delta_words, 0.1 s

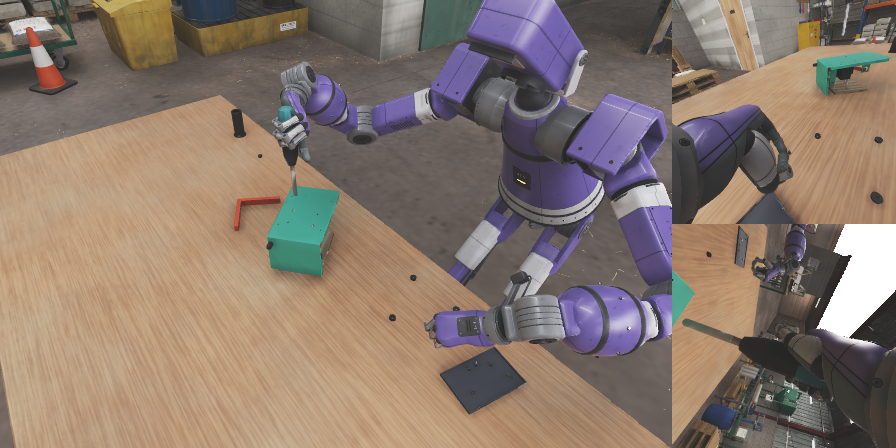R -142 494 840, -65 31 -69, 70 -9 -71, 0, tips 64 96 78, 21 37 86, 4 31 78, -11 23 58. L 216 750 541, -4 90 42, 100 4 1, 0, tips 18 -38 106, 19 -51 108, 6 -44 69, -10 -41 61. Base. Camera 845, 0 65 76, 100 0 0

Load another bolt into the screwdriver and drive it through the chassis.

R right 4 up 23 near 13 tipnear 2 ccw 1 tipright 2t500499501i501500491m500501491r500504493 L left 31 up 15 away 12 tipaway 8 ccw 4 tipleft 2t500498499i500502499m500500500r500500500 B500500500
